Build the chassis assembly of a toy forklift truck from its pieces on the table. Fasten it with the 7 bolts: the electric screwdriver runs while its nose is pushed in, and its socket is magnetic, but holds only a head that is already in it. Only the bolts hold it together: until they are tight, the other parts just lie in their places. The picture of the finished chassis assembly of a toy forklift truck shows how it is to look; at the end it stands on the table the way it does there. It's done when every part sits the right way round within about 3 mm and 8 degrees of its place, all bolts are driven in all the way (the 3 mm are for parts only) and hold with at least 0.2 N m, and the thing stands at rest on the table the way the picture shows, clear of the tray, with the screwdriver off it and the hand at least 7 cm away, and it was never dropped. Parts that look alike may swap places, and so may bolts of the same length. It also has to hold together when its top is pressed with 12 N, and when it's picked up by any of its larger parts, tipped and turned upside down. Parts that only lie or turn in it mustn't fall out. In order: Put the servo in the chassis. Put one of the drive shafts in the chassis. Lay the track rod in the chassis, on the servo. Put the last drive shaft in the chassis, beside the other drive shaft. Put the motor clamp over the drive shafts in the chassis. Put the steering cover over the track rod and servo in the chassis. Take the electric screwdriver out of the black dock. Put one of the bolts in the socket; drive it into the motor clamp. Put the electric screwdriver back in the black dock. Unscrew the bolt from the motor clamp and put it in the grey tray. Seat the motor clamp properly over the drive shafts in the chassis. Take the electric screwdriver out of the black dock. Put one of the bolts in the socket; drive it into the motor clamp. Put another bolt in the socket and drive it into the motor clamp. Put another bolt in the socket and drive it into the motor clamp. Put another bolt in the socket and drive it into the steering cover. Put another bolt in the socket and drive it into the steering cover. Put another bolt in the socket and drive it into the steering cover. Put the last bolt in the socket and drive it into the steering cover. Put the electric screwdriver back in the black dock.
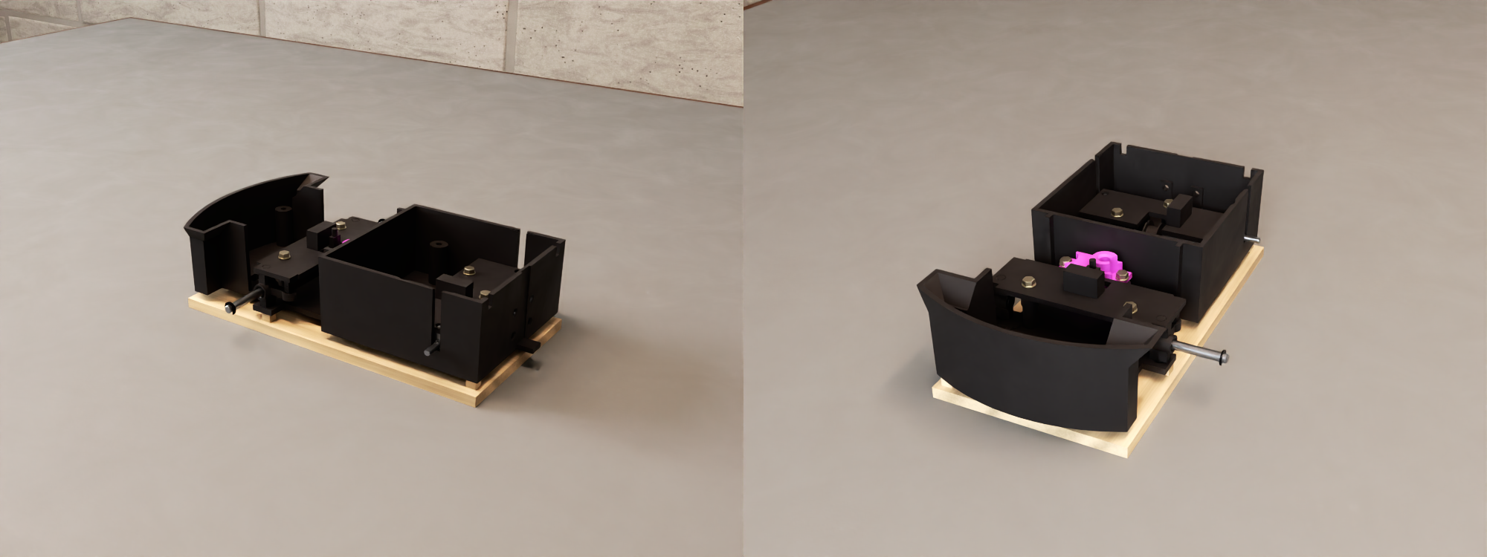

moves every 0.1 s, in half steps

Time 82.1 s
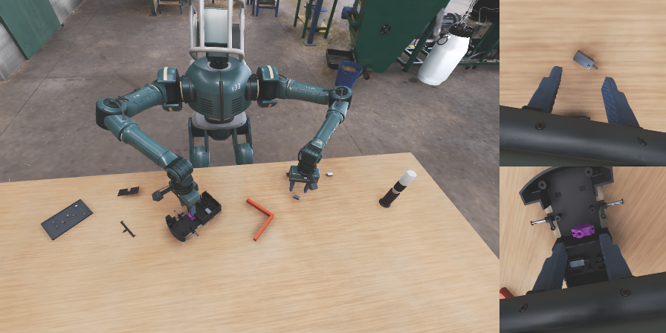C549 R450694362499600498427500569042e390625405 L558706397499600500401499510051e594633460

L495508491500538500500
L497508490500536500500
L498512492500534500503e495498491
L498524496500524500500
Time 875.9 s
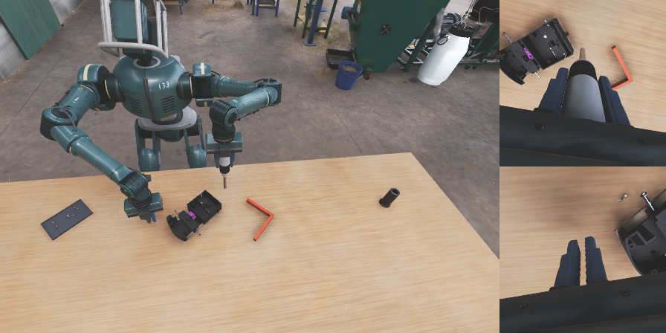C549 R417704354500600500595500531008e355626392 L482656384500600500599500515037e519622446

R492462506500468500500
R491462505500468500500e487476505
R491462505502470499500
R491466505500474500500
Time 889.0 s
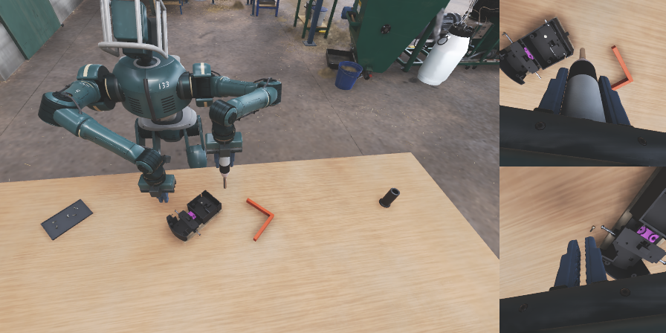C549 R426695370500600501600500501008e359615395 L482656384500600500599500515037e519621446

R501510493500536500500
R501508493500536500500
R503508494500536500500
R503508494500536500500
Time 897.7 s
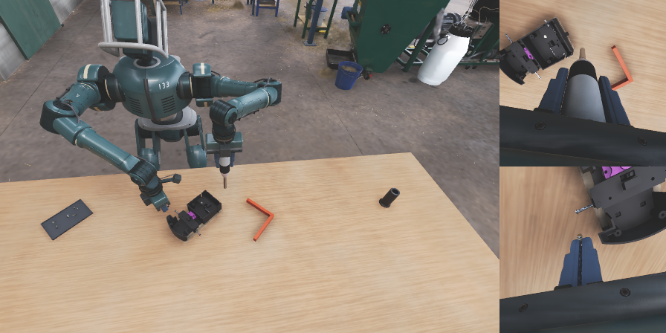C549 R427699364512599504561496421001e356621393 L482656384500600500599500515037e519622446

R490500489515510468500 L482498491
R491502491515510468500 L464498483
R493500490515510468500 L442498471
R493500490515508468500 L423500461
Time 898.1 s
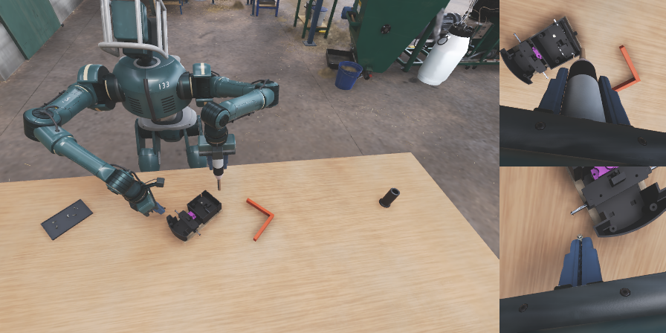C549 R425699362536592513553491416001e342628390 L474657381500600501599500515037e515621440

R493500490515508468500 L414502455
R492500488515508468500 L413502453e438486442
R492498488517508468500 L409500455
R490498489517508468500 L408500457
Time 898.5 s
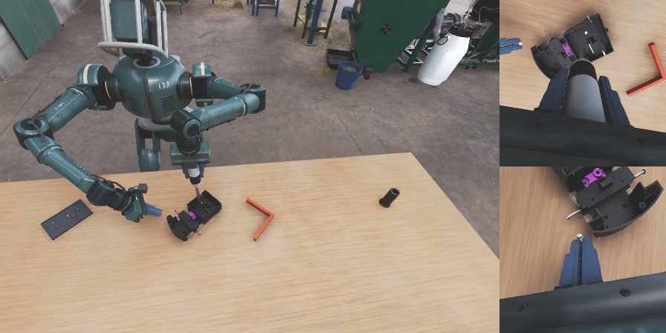C549 R423699359558579520546489412001e332638390 L455657371500600501599500515037e502618427

R490498489517508468500 L406500458
R489498488517506468500 L410498457
R489496488518506470500 L411498454
R489496488518506470500 L413500453
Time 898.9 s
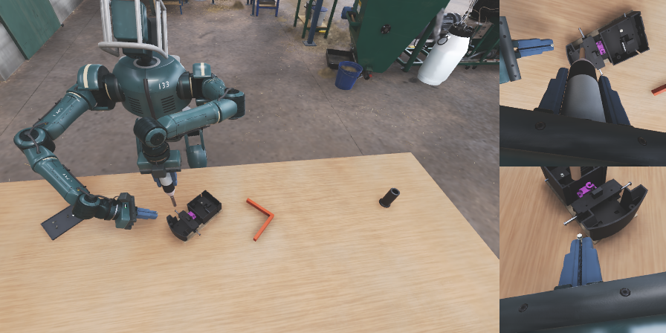C549 R421698357575561526539491408001e325649391 L435658361500600501599500515037e484617417

R489496488520506469500 L419500456
R489496488519504468500 L431498466
R489494488519504468500 L451496478
R490492489518504470500 L471494488
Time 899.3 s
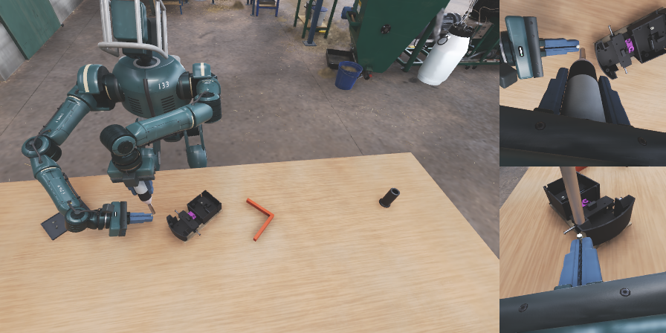C549 R419698354587540529534495406001e323660394 L421658354500600501599500515037e466618412

R490494489518502473500 L490496494
R491496491514502479500
Re503508501
hold
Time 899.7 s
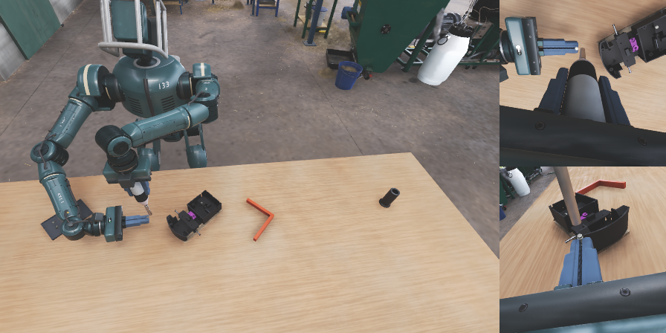C549 R417697352593521531532500405001e325666395 L419658353500600500599500515037e464618412

R500500500500500500500
L498496501
hold
hold
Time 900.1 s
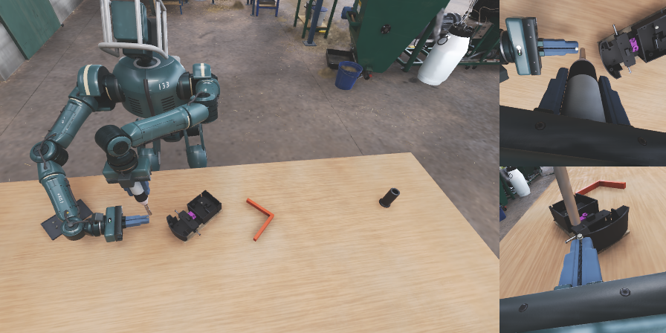C549 R417697352593521531532500405001e325666395 L419658353500600500599500515037e463618412

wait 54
L496500497
L488502495
L486506494
L488508495
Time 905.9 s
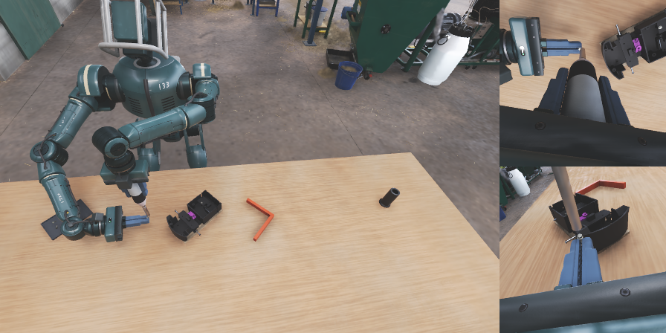C549 R417697352593521531532500405001e325666395 L417659352500600501599500515037e461619411

R500498500 L495508498
L498506501
L500502500500476500500
L500502500500436500500e501492502
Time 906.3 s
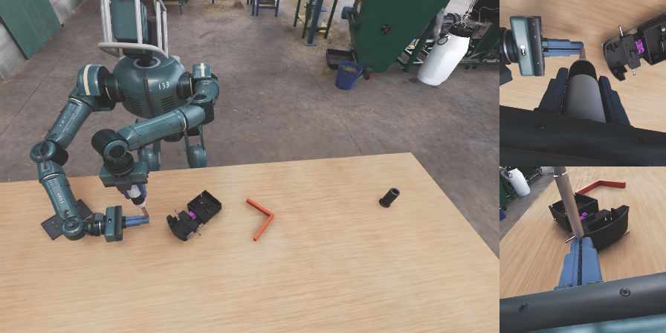C549 R417697352593521531532500405001e325666395 L416660352500600501598500522037e460619411

L498502501500408500500
L500500500499398498500
L499502498499396498500
L499502498500398500500
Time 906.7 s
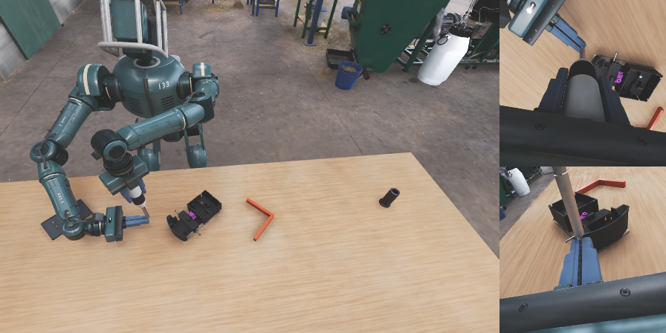C549 R417697352593521531532500405001e325665395 L416660352500600500558499581037e460618411

L499500498500398500500
L499500498500398500500
L499502498500428500500
L500504500500484500500
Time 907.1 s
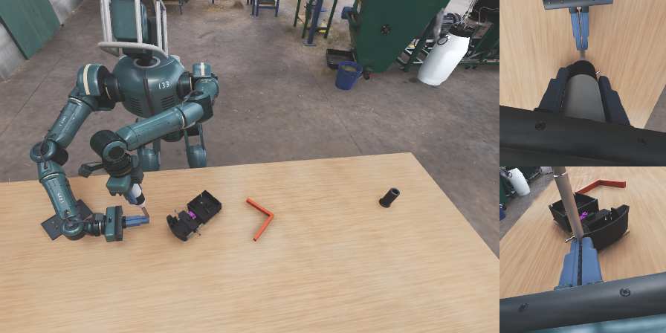C549 R417697352593521531532500405001e325665395 L416660351500600501494499600037e459617411

L501506502500514500500
L501504502500508500500
L501502502500498500500
L501498502
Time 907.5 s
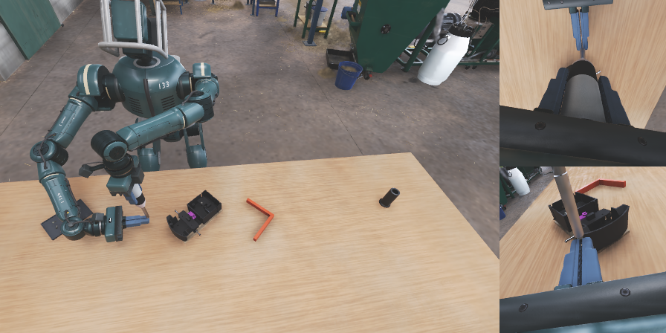C549 R417697352593521531532500405001e325665395 L416661351500600500498499600037e460617411

hold
hold
hold
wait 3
L501496502
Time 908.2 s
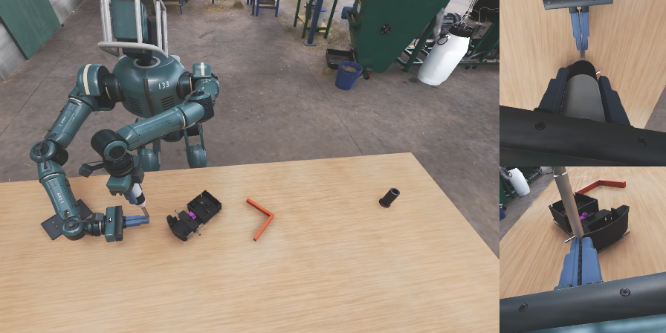C549 R417697352593521531532500405001e325665395 L416660351500600500498500600037e460617411

L501488502
L500488500500514500500
R498502501 L498492501500536500500
R498504501500500500500 L500494500500560500500
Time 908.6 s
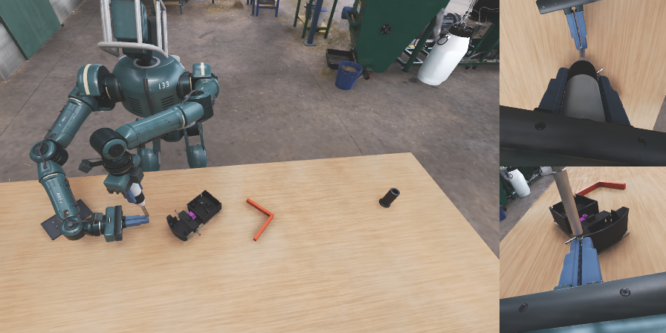C549 R417696352593520531532500405001e325665395 L416659352500600501516499599037e460617412

L500496500500580500500
L500496500500588500500
L500498500500588500500
L500498500500590500500
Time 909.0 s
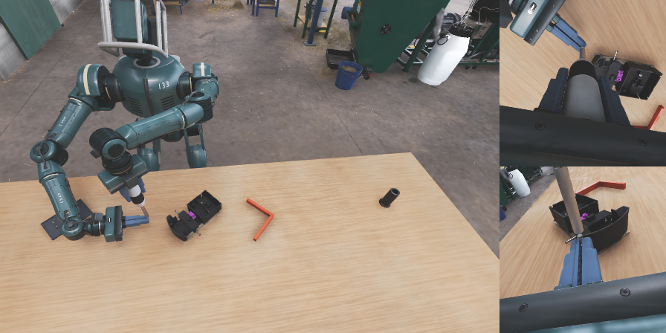C549 R416696352593520531532500405001e325665395 L416659351500600501573500569037e459618411

L500496500498590501500
L500496500498582501500
L500498500500566500500
L504496503500542500500
